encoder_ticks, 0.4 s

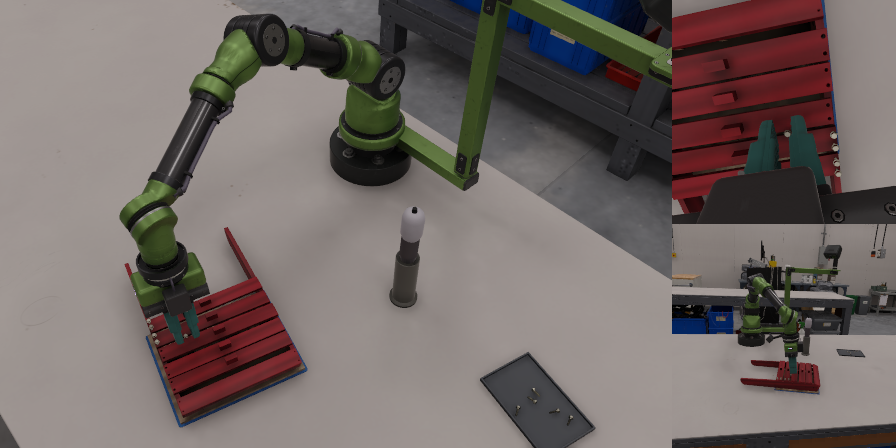R joints 0 52 25 66 -34 72 -74, 539 153 71, 3 14 -99, 97 -25 0, 14. Camera 744 731 910, -45 -51 -73, -75 67 0
2051,2638,2330,2800,1661,2869,1202,14

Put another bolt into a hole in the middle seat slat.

2052,2643,2329,2805,1663,2857,1208,14
